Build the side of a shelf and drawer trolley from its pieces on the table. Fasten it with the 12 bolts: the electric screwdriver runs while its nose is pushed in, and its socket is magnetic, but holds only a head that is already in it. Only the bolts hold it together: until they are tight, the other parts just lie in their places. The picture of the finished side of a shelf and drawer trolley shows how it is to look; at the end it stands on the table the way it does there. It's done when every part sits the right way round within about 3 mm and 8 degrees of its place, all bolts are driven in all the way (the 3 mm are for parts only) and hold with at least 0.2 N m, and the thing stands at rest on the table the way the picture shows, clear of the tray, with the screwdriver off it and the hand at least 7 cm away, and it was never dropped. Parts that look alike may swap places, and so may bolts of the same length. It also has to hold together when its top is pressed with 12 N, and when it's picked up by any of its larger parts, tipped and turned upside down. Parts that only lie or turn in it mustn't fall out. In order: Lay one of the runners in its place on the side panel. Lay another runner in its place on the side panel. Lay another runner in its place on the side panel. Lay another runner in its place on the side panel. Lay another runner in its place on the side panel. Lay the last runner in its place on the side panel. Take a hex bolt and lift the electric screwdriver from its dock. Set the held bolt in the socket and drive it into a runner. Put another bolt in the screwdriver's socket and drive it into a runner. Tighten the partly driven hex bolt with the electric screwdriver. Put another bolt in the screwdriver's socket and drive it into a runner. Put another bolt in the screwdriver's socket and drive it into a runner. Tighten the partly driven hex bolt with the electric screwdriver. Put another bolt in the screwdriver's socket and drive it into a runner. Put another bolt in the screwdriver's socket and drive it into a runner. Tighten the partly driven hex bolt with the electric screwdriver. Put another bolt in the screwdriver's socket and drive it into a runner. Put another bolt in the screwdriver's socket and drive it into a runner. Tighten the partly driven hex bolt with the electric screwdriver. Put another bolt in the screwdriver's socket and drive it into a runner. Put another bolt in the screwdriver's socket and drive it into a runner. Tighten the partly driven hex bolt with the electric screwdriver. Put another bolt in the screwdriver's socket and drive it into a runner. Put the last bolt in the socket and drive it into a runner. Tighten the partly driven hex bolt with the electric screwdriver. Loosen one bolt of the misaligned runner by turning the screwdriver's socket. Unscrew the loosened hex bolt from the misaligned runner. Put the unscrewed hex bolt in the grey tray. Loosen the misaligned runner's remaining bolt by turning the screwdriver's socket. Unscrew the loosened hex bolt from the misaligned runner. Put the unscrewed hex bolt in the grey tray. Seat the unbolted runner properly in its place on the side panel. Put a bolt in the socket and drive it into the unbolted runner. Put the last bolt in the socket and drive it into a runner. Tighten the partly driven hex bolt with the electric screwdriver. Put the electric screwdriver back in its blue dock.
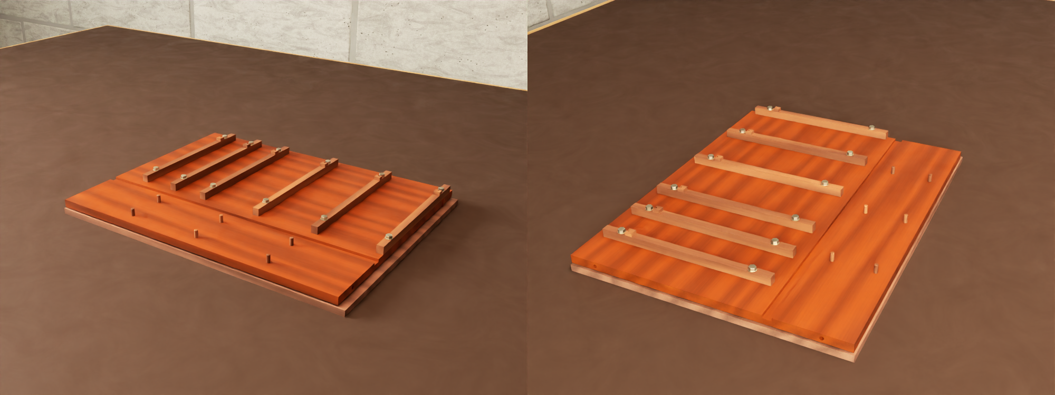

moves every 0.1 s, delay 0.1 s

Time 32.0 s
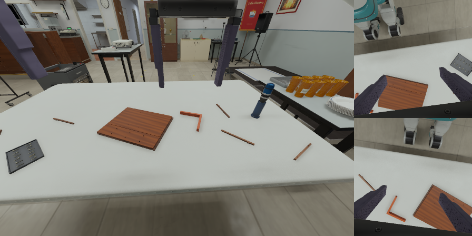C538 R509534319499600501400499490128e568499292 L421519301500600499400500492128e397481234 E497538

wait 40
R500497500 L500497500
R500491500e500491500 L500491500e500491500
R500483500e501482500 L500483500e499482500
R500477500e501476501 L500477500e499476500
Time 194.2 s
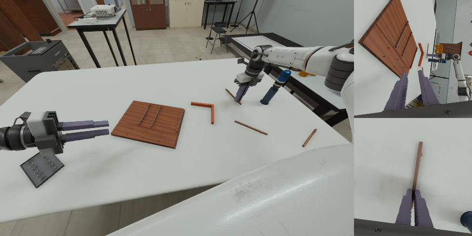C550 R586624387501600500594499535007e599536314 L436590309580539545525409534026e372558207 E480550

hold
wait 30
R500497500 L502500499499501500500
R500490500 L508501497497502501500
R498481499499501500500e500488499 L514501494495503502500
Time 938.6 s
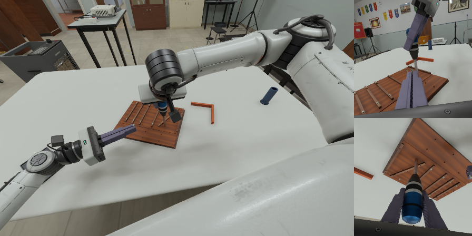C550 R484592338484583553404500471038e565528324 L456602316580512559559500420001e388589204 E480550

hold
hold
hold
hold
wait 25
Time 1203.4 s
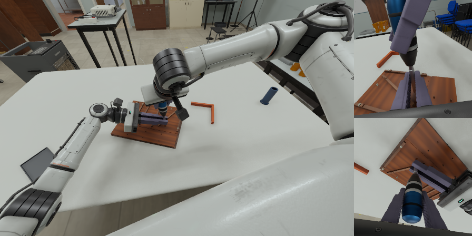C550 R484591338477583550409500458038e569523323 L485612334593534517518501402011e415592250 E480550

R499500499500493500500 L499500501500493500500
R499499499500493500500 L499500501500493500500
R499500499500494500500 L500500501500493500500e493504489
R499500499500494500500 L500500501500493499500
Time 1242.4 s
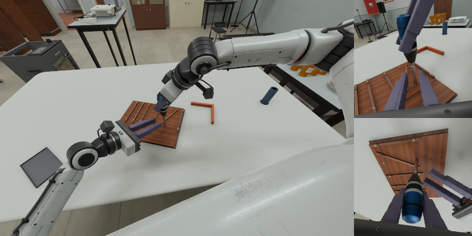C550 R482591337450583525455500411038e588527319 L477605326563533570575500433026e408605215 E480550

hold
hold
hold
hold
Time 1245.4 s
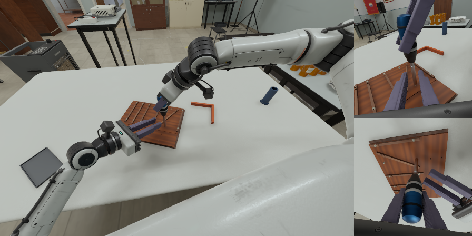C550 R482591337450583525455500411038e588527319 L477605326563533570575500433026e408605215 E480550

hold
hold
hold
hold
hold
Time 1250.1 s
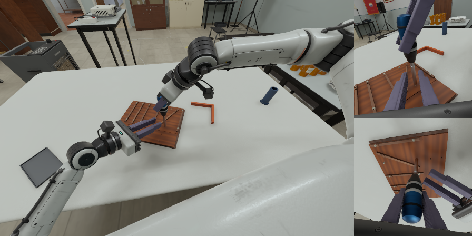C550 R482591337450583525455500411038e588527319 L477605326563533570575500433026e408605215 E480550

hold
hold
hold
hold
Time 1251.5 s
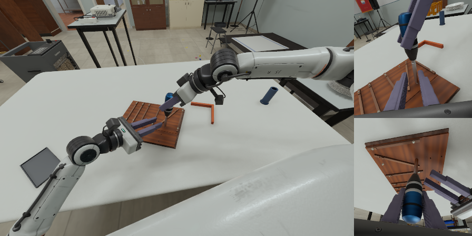C550 R487592339434572522457487411038e604535311 L477606327560542568570514430026e407603220 E480550

R511501502497500512500 L502503503502507516500
R508498501498501509500 L502502503502508516500
R502492500 L502502502501509515500
R505488501500502499500 L502502502501509515495
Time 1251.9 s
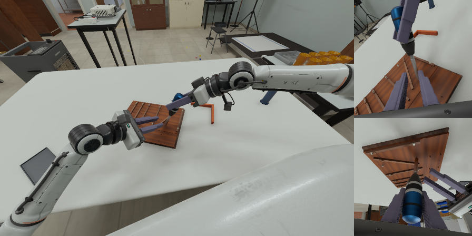C550 R493592340423560519459476412038e614539302 L478606328555555563555532423029e405599229 E480550

R517490504500505495500 L502502502501509515500
R531494507500508491500 L502502502501510515494
R540495508500510489500 L502501501501510515504
R545495509500512487500 L501501501500510514500
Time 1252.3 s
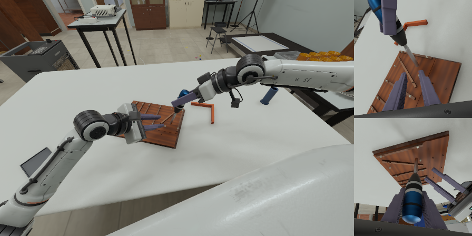C550 R500589341429566525451480415038e618537299 L479607329550566556535544417029e404593239 E480550

R547495511500513487500 L501501502500511514500e500482523
R545496510499512487500 L502501502500511514500
R542495508499511487500 L502501502499511513500
R535495506500509489500e503494495 L501501502499512513500
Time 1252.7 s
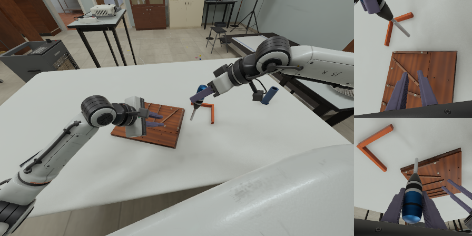C550 R521586346449578536434491426038e623536292 L479607330543577548510549413023e405585249 E480550

R524497505500507492500 L501502501499513513503
R514499503500505495500 L501501501499513512500
R506499502 L501501501498512512500
L502500501498513511497
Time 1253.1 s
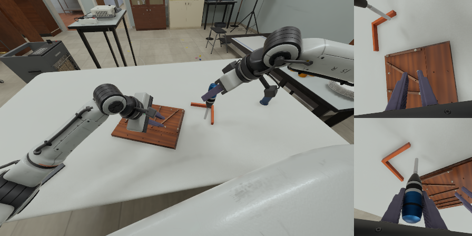C550 R532587348464584541425500434038e623536291 L480609331535585539484546413023e407579257 E480550

L503501501498514511500
L502501502498513511493
L501500502497513511500
L501500501497514510500
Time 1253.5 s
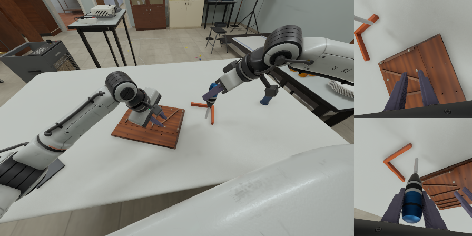C550 R533586348464584541425500434038e623536291 L481609332527592529459538417026e412572265 E480550

L501500501497514510500
L501500501496514510500
L502500502495515509500
L502501501495515508500
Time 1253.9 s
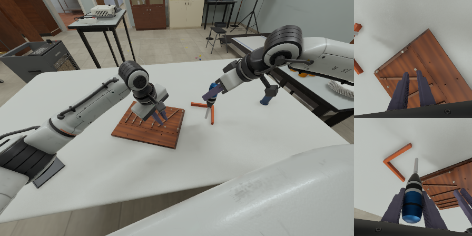C550 R533586348464584541425500434038e623536291 L481609333517597519437525427019e419565271 E480550

L501500501496514508503
L501500501495514508500
L502500502495515507500
L502504501495514507494
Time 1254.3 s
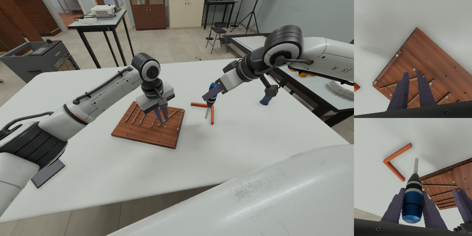C550 R533586348464584541425500434038e623536291 L482609335508599507419511442022e427559276 E480550

L500511501496510505500
L500515501497507503500
L500517500499504502504
L500514500500501501500
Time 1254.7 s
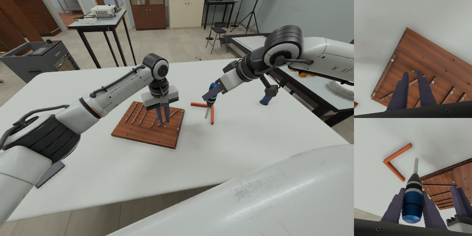C550 R533586348464584541425500434038e623536291 L483613335501600499410501456015e435557278 E480550

hold
hold
hold
hold
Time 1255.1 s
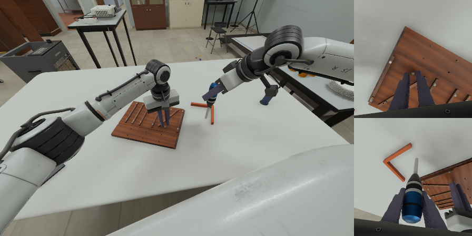C550 R533586348464584541425500434038e623536291 L483616335500600499410500457016e435558278 E480550

L500500500
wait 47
L500501500500500500503
L500504500
L500507499500500500496
L500508499
L500507500
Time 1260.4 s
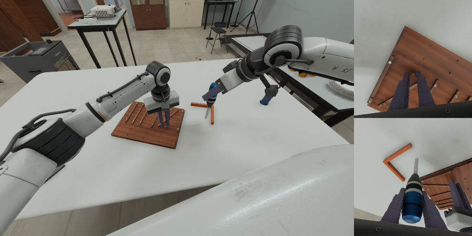C550 R533586348464584541425500434038e623536291 L483618335500600499410500457019e435559278 E480550

hold
L500501500
L500500500500501500488
hold
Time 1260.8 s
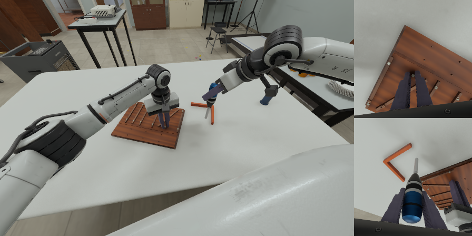C550 R533586348464584541425500434038e623536291 L483620335500600499410500457012e435560278 E480550

hold
hold
hold
hold
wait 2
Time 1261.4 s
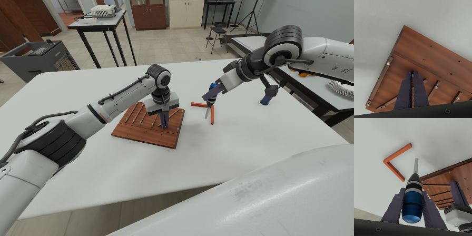C550 R533586348464584541425500434038e623536291 L483620335500600499409500458004e436560278 E480550

hold
hold
hold
hold
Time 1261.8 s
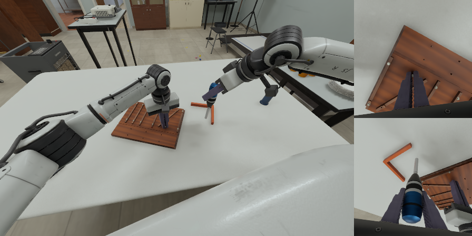C550 R533586348464584541425500434038e624536291 L483620335500600499409500458004e436560278 E480550

hold
hold
hold
hold
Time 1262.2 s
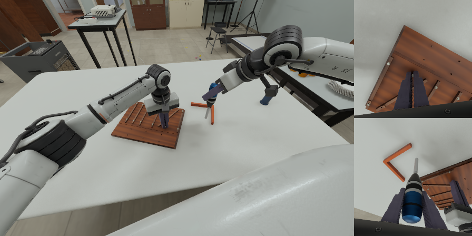C550 R533586348464584541425500434038e624536291 L483620335500600499409500458004e436560278 E480550

hold
hold
hold
hold
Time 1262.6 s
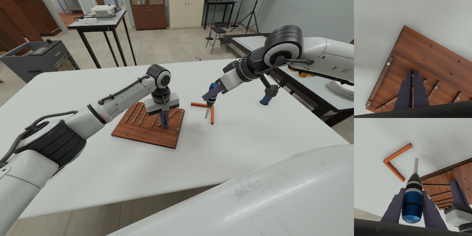C550 R533586348464584541425500434038e624536291 L483620335500600499409500458004e436560278 E480550

hold
hold
hold
hold
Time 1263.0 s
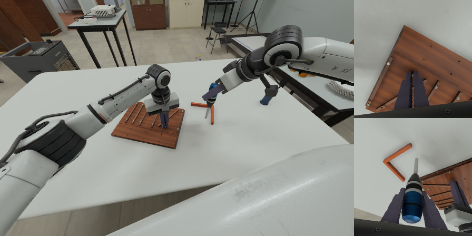C550 R533586348464584541425500434038e624536291 L483620335500600499409500458004e436560278 E480550

hold
hold
hold
hold
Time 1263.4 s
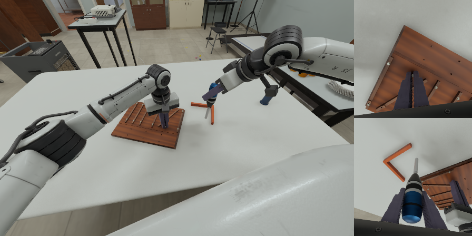C550 R533586348464584541425500434038e624536291 L483620335500600499409500458004e436560278 E480550

hold
hold
hold
hold
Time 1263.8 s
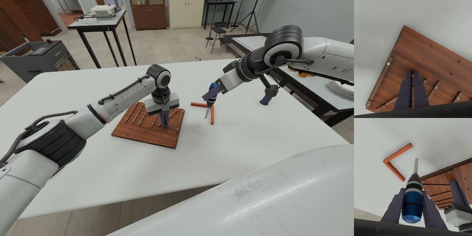C550 R533586348464584541425500434038e624536291 L483620335500600499409500458004e436560278 E480550

hold
hold
hold
hold
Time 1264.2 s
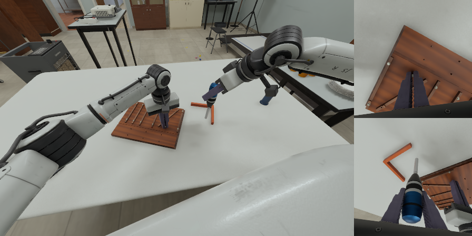C550 R533586348464584541425500434038e624536291 L483620335500600499409500458004e436560278 E480550

hold
hold
hold
hold
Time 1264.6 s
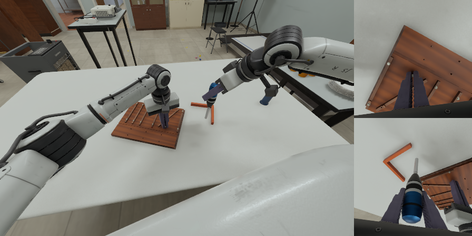C550 R533586348464584541425500434038e624536291 L483620335500600499409500458004e436560278 E480550

hold
hold
hold
hold
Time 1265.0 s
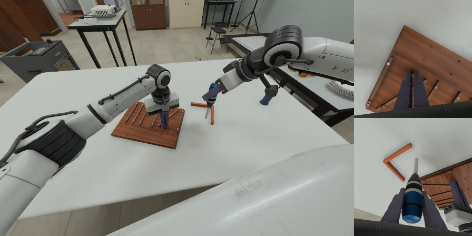C550 R533586348464584541425500434038e624536291 L483620335500600499409500458004e436560278 E480550

L500500500500494500500
L500500500500486500500
L500500500500483500500
L500500500501482500500
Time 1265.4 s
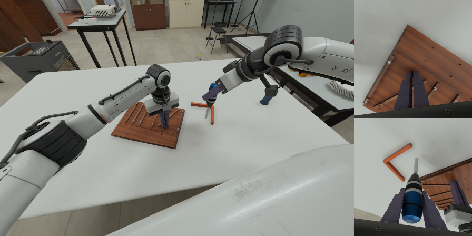C550 R533586348464584541425500434038e623536291 L483620335500600499414500449004e436561277 E480550

L500500500501482500500
L500500500500482500500
L500500500500482500500
L500500500500482500500
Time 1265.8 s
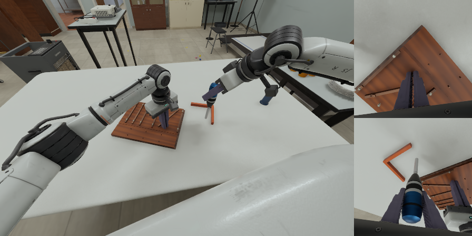C550 R533586348464584541425500434038e624536291 L483620335500600500431500427004e436562277 E480550

L500500500500482499500
L500500500500482500500
L500500500500482500500e499500500
L500500500500482500500
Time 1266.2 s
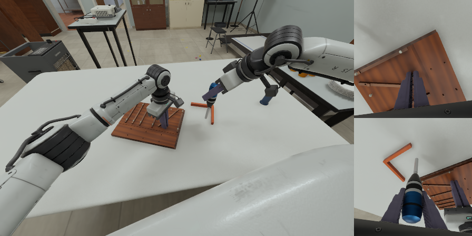C550 R533586348464584541425500434038e624536291 L483620334501600500454500411004e437563277 E480550

L500500500500483500500
L500500500500483500500
L500500500501482500500
L500500500501482500500
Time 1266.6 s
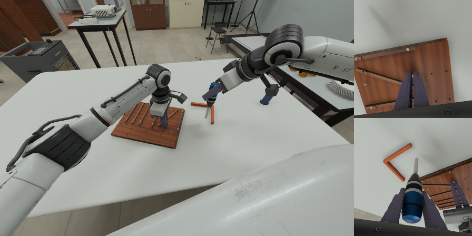C550 R533586348464584541425500434038e623536291 L483620334501600500480500402004e437563277 E480550

L500500500500482500500
L499500500500482500500
L499500499500482500500
L499500499500482500500
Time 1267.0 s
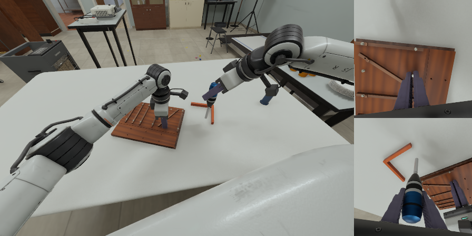C550 R533586348464584541425500434038e623536291 L483620334500600500508500400004e438565276 E480550

L500501499500488500500
hold
hold
hold
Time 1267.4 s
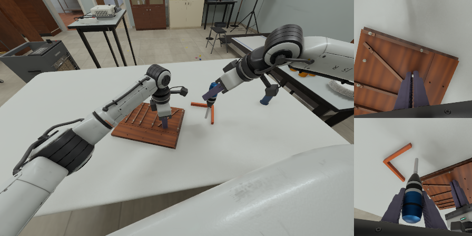C550 R533586348464584541425500434038e623536291 L483620333500600501526501403004e438566276 E480550

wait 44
L499501499
L498501497
L496501493e491501498
L493501489
R500499499 L491501486
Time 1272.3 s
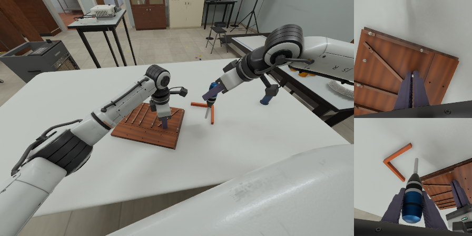C550 R533586348464584541425500434038e623536291 L483620332501600501526501403004e436566275 E480550

L490500484
L489500484
L490500485
L490500485
